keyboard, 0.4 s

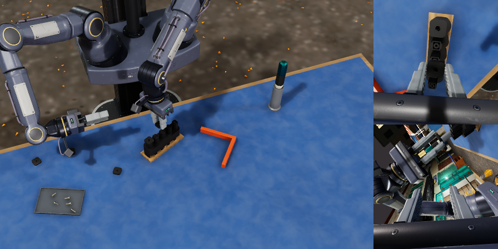R -256 1299 1108, 93 0 36, -18 87 47, 43. L -75 1341 1115, 8 100 -3, -71 8 70, 27. Base. Camera 1469, 1 77 64, 100 -1 0

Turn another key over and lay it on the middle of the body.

L> d1 f14 s1 i1 l3 x10
